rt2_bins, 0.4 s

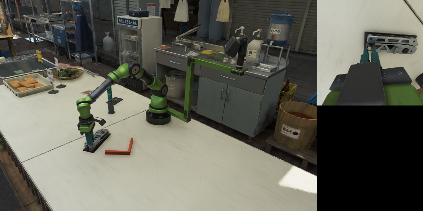R 500 3 62, -6 -3 -100, -72 -69 7, 11. Camera 954 982 785, -62 -64 -45, -72 69 1

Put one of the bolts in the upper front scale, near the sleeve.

0 127 129 126 126 125 128 255
